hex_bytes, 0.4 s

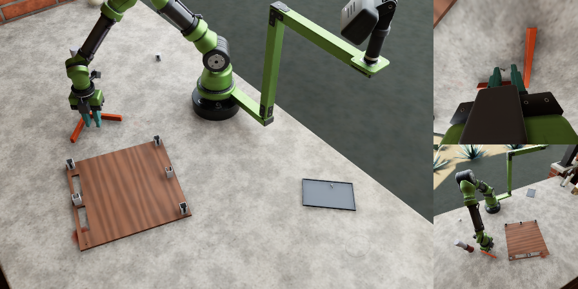R -413 942 965, -1 100 0, -100 -1 4, 24. Camera 970, 0 74 68, 100 0 0

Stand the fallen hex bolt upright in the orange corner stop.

7CF8187F280280131EBF2
